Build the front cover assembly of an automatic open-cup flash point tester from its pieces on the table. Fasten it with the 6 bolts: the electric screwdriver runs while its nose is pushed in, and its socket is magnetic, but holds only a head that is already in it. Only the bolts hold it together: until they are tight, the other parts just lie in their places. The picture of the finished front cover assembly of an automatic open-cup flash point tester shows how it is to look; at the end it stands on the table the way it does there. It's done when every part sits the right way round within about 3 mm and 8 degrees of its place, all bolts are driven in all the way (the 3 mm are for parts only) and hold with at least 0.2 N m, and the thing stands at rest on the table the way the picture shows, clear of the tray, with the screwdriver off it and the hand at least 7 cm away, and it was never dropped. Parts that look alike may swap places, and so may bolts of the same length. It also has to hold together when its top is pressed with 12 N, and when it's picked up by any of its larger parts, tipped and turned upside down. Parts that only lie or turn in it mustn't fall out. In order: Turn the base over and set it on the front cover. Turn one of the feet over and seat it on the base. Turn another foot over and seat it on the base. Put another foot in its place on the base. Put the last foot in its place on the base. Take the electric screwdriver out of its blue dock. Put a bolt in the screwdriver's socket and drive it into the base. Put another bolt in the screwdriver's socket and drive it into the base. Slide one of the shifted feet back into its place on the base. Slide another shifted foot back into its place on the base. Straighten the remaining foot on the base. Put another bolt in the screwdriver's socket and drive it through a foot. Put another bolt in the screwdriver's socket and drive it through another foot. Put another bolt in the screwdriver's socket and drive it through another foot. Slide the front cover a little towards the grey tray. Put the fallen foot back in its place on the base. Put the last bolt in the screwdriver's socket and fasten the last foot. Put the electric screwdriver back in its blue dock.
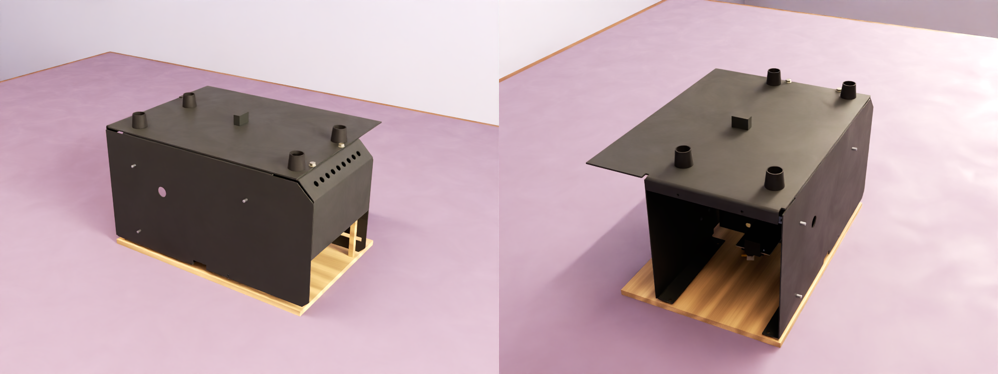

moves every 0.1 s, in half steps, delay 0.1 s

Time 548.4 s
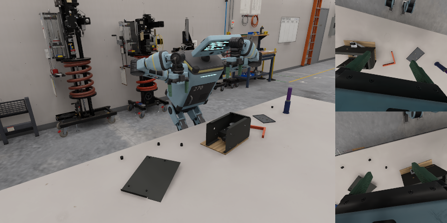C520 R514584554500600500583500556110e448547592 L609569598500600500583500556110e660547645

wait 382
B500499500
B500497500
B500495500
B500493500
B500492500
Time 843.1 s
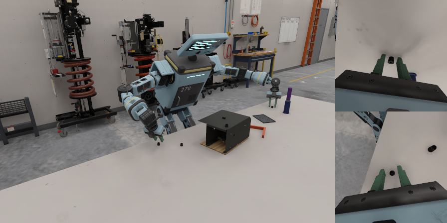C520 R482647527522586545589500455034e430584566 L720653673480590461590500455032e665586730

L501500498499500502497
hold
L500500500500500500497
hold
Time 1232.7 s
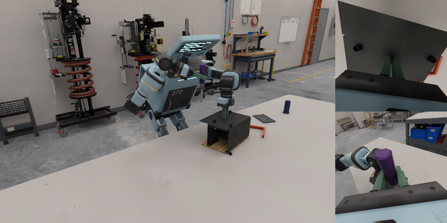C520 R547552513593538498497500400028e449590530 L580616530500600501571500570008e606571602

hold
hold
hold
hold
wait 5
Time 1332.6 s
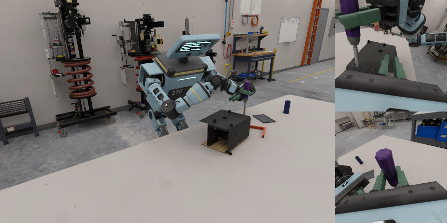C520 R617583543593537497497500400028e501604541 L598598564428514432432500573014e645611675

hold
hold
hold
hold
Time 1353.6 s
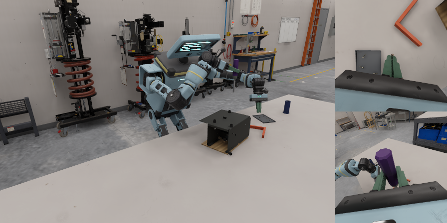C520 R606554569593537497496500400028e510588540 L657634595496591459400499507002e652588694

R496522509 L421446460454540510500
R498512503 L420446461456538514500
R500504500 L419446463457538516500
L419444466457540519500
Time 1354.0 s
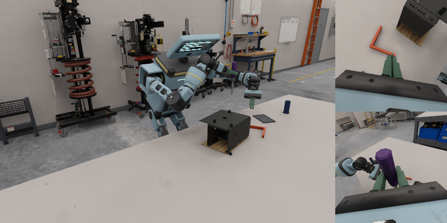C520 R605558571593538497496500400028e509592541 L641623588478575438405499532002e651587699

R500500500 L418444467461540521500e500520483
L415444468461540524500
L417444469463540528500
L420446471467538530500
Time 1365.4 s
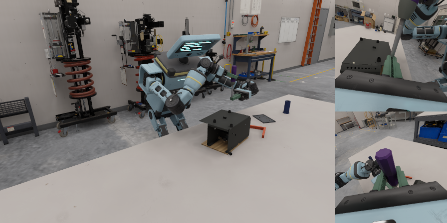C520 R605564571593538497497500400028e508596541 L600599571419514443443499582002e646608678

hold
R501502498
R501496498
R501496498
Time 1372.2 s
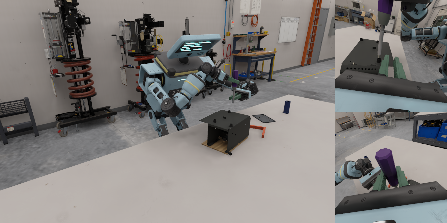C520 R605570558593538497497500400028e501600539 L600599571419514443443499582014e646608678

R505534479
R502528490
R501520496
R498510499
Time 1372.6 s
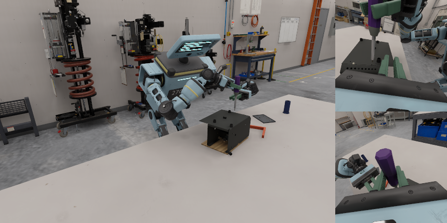C520 R606576554593538497497500400028e498604539 L600599571419514443443499582014e646608678

hold
R500500500
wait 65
R500500500
R500504500
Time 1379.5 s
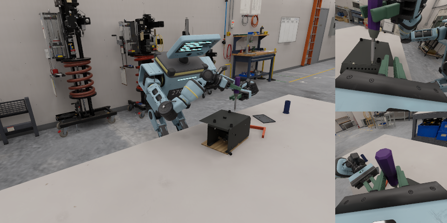C520 R606578554593538497497500400028e497605540 L600599571419514443443499582014e646608678

R500506500
R500506500
R500506500
R499504502
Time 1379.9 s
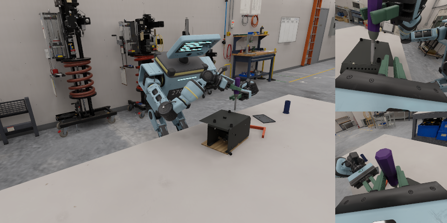C520 R606579554593538497497500400028e497606540 L600599571419514443443499582014e646608678

R499504502
R500504500
R500506500
R500500500
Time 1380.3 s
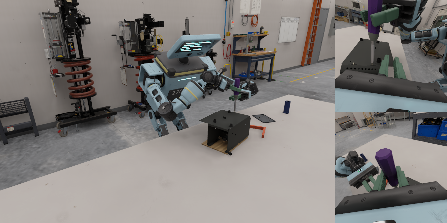C520 R606580554593537497497500400028e496607540 L600599571419514443443499582014e646608678

hold
hold
hold
hold
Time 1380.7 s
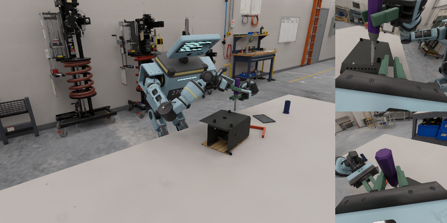C520 R606580554593538497497500400028e496606540 L600599571419514443443499582014e646608678

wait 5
R501500498
hold
hold
R502500501
R499500502
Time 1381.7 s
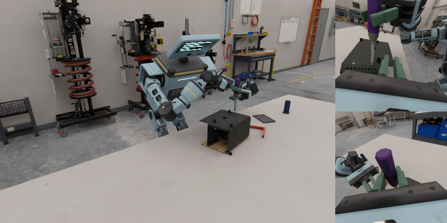C520 R606580554593538497497500400028e496606540 L600599571419514443443499582014e646608678

R497498501
R498498499
R499500497
R501502498
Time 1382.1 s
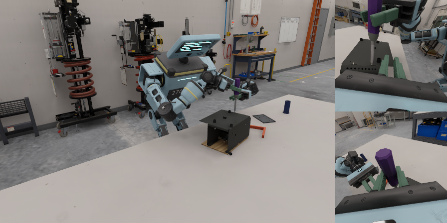C520 R606580554593537497497500400028e496607540 L600599571419514443443499582014e646608678

R502502501
hold
R499500502
R497500501
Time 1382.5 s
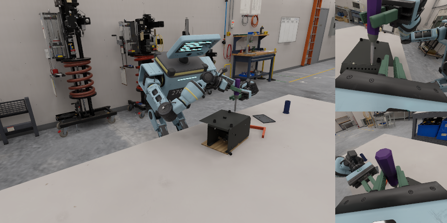C520 R607581554593538497497500400028e496607540 L600599571419514443443499582014e646608678

R498502499
R500502500
hold
hold
hold
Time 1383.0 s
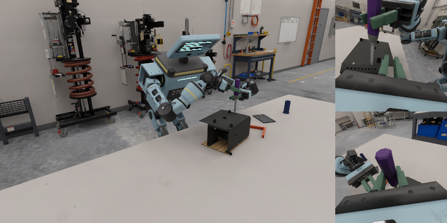C520 R606581554593538497497500400028e496607540 L600599571419514443443499582014e646608678

Re508512510
hold
hold
hold
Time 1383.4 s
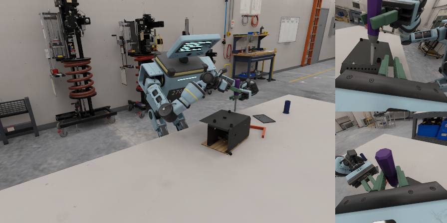C520 R607581554593538497497500400028e497609541 L600599571419514443443499582014e646608678

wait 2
R500500500
R500502500
R500504500
R498504499
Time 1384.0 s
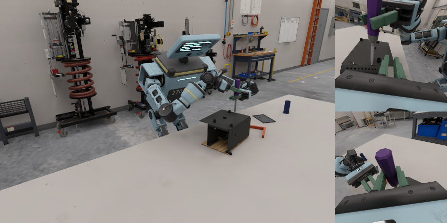C520 R607582554593538497497500400028e497609542 L600599571419514443443499582014e646608678

R497502501
R500498500
hold
hold
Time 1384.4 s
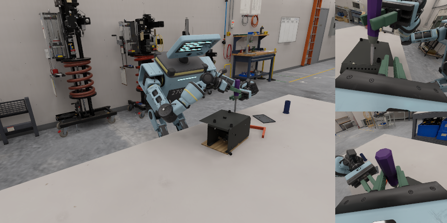C520 R607582554593538497497500400028e497609542 L600599571419514443443499582014e646608678

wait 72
R499500502
R499504502
R500508500
R500512500
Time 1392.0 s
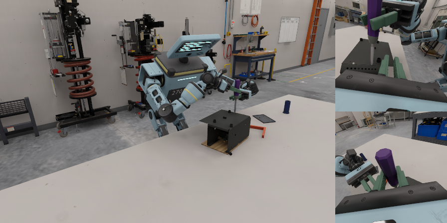C520 R606582554593537497497500400028e497609542 L600599571419514443443499582014e646608678

hold
hold
hold
R500510500
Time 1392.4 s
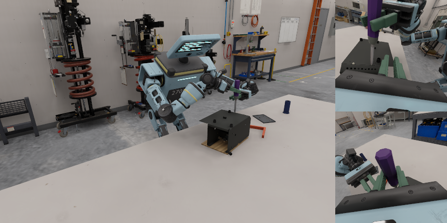C520 R606582554593537497497500400028e496610542 L600599571419514443443499582014e646608678

hold
hold
hold
R503510499
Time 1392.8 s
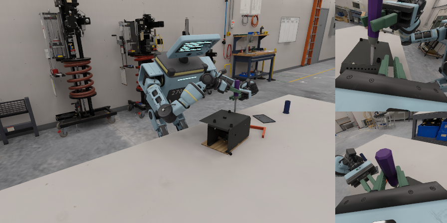C520 R606583554593537497497500400028e496610542 L600599571419514443443499582014e646608678

hold
hold
R500510500
hold
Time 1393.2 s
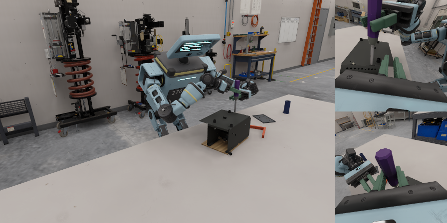C520 R606583554593537497497500400028e496610542 L600599571419514443443499582014e646608678

hold
hold
R503510499
hold
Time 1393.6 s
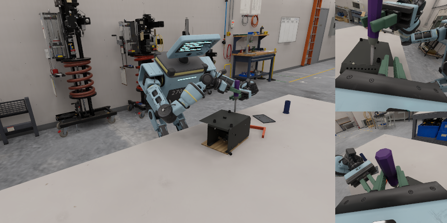C520 R606583554593537497497500400028e496610542 L600599571419514443443499582014e646608678

R502510501
hold
hold
R501510498
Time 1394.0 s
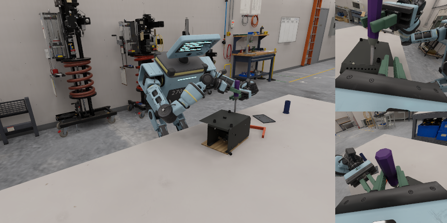C520 R606583554593537497497499400028e496610542 L600599571419514443443499582014e646608678

hold
hold
R502510501
hold
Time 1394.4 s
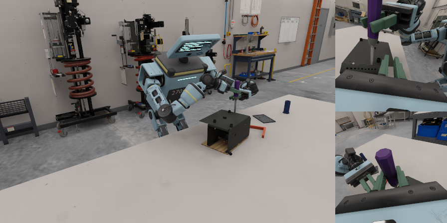C520 R606583554593537497497500400028e496610542 L600599571419514443443499582014e646608678

hold
R500510500
hold
hold
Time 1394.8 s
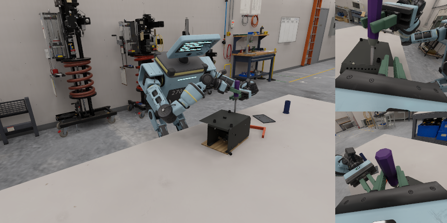C520 R606583554593537497497499400028e496611542 L600599571419514443443499582014e646608678

R503510499
hold
R502510501
hold
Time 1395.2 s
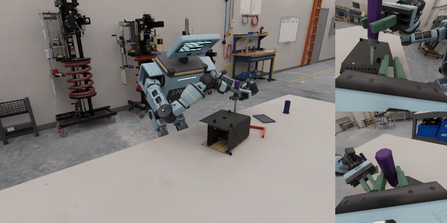C520 R606584554593537497497500400028e496611542 L600599571419514443443499582014e646608678

hold
hold
R501510498
hold
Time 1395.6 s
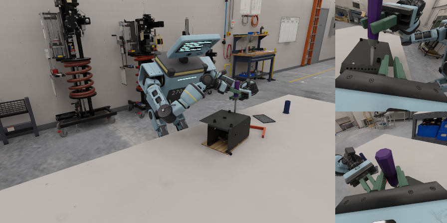C520 R606584554593537497497499400028e496611542 L600599571419514443443499582014e646608678

R501512498
R502510501
hold
hold
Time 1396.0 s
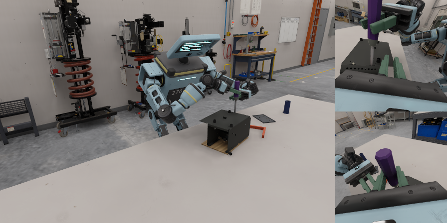C520 R606584554593537497497500400027e496611542 L600599571419514443443499582014e646608678

hold
hold
hold
Re512524521
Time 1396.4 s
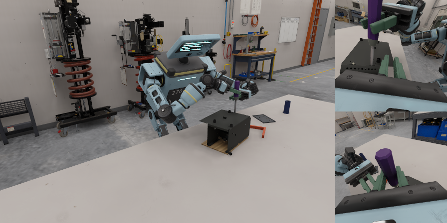C520 R606584554593537497497499400027e496611542 L600599571419514443443499582014e646608678

hold
hold
hold
R501506498
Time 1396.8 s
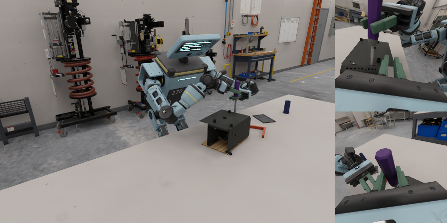C520 R606584554593537497497499400027e497613544 L600599571419514443443499582014e646608678

R501502498
R503498499
R502496501
R500494500
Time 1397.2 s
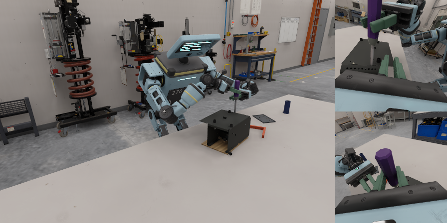C520 R606583554593537497497500400027e498613544 L600599571419514443443499582014e646608678

R499490502
R497486501
R498484503
R500490500
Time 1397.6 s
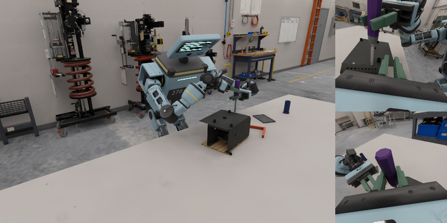C520 R606582554593538497497500400027e499612544 L600599571419514443443499582014e646608677

R501488498
hold
hold
hold
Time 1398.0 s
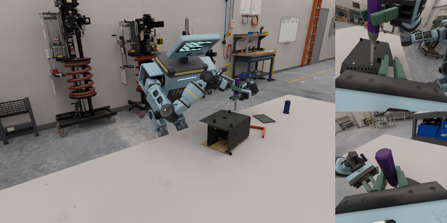C520 R606580554593538497497500400027e499610543 L600599571419514443443499582014e646608678

hold
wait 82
R500496500 L498500499500500500508
R496490499 L497502493502504497500
R491480496 L493502485505508493512
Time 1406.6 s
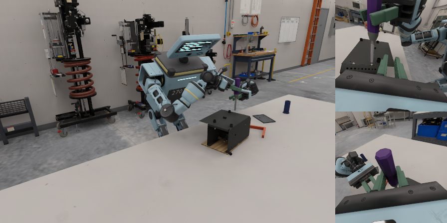C520 R606579554593538497497500400027e499610543 L600599571419514444443499582022e646608677

R475468483 L488504472507512490500
R458458473 L484508460507516486503
R441456462 L480512455511520481500
R428460453 L479514456512522479500
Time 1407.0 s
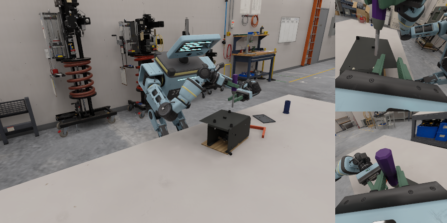C520 R601573550593538497497500400027e497607540 L598600565415522451450500587034e646607667

R422464451 L482518459509520480500
R418466450 L485524463507520483500
R420468450 L489526473505514486500
R424472448 L493526485502510490500
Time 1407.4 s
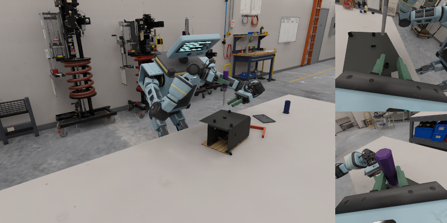C520 R582565539593538497497500400027e485604535 L593605555413539469466499594034e643602649

R426472449 L497522493502504494500
R424472448 L499514497
R424470448 L500508500
R425470450e453488494
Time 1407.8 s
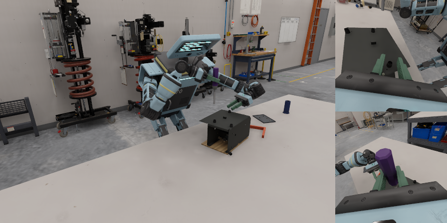C520 R566558527593538497497500400027e471601531 L593609554414542472469499595034e642602645

R423470449
R423472449
R422468451
R424468452
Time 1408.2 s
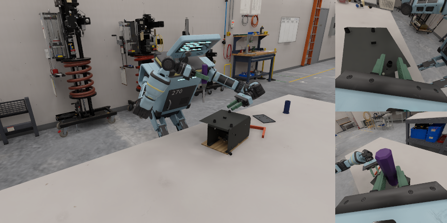C520 R549552516593538497497500400027e460597530 L593609554414542472468499595034e642602645

R430472454
R439476458
R452482467e484488499
R463486477
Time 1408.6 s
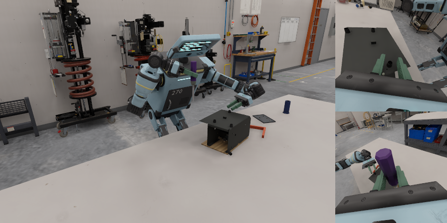C520 R536547508593538497497500400027e452593530 L593609554414542472468499595034e642602645

R477492487
R488494492
R495498497
hold
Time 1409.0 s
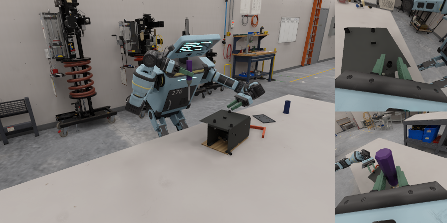C520 R530545504593538497497500400027e450592530 L593609554414542472468500595034e642602645

hold
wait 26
L502504501
L502508501
L500510500
